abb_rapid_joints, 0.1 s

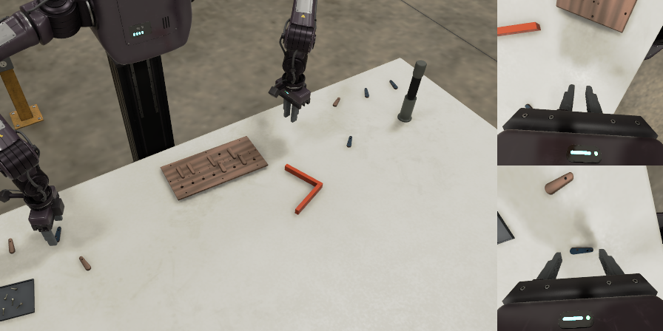R joints 74 79 -97 95 -67 -5 41, 402 -449 35, 0 0 -100, -90 43 0, 72. L joints 99 72 -117 115 -72 -5 52, 390 327 91, 0 -1 -100, -98 -18 0, 21. Torso joints 715. Base. Camera 1348 -391 1148, -58 34 -74, 51 86 0
T_ROB_R: MoveAbsJ [73.6,78.7,-96.9,95.0,-67.0,-5.1,41.1], vmax, fine, tool0;
T_ROB_R: g_MoveTo 72.2;
T_ROB_L: MoveAbsJ [98.7,72.0,-116.5,115.1,-72.1,-5.4,51.6], vmax, fine, tool0;
T_ROB_L: g_MoveTo 21.1;
Set_torso [715.3];
Set_base [0.0,0.0,0.0];

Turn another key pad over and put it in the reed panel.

T_ROB_R: MoveAbsJ [73.1,78.5,-97.1,94.7,-66.3,-5.2,41.0], vmax, fine, tool0;
